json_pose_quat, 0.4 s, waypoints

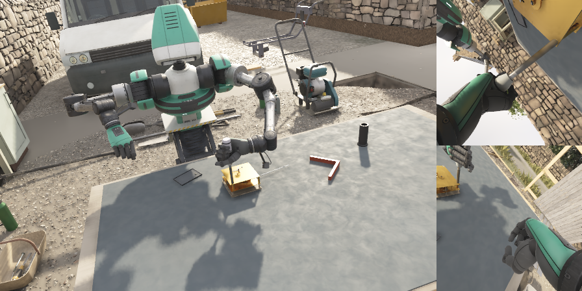R 501 -300 993, 0 0 -100, 94 35 0, 3, tips 17 34 107, 18 60 108, 7 43 74, -10 40 66, -21 39 60. L 636 3 963, 50 -87 -3, 87 50 7, 0, tips 35 -65 102, 20 -38 68, 6 -37 68, -9 -32 64, -22 -31 61. Base. Camera 1609 -162 1563, -87 16 -47, 26 96 -14
{"right": {"position": [0.501, -0.300, 0.993], "rotation": [0.000, -0.572, -0.821, 0.002], "gripper": 0.003, "thumb": [0.017, 0.034, 0.107], "index": [0.018, 0.060, 0.108], "middle": [0.007, 0.043, 0.074], "ring": [-0.010, 0.040, 0.066], "little": [-0.021, 0.039, 0.060]}, "left": {"position": [0.636, 0.003, 0.963], "rotation": [0.615, 0.379, 0.608, -0.329], "gripper": 0.000, "thumb": [0.035, -0.065, 0.102], "index": [0.020, -0.038, 0.068], "middle": [0.006, -0.037, 0.068], "ring": [-0.009, -0.032, 0.064], "little": [-0.022, -0.031, 0.061]}, "base": [0.000, 0.000, 0.000]}

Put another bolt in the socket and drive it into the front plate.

{"right": {"position": [0.500, -0.300, 0.994], "rotation": [0.000, -0.572, -0.820, 0.002], "gripper": 0.002, "thumb": [0.018, 0.034, 0.107], "little": [-0.021, 0.039, 0.059]}, "left": {"position": [0.635, 0.003, 0.972], "rotation": [0.614, 0.382, 0.609, -0.327], "thumb": [0.033, -0.070, 0.099], "index": [0.020, -0.044, 0.056], "middle": [0.005, -0.043, 0.057], "ring": [-0.011, -0.042, 0.055], "little": [-0.022, -0.040, 0.048]}}
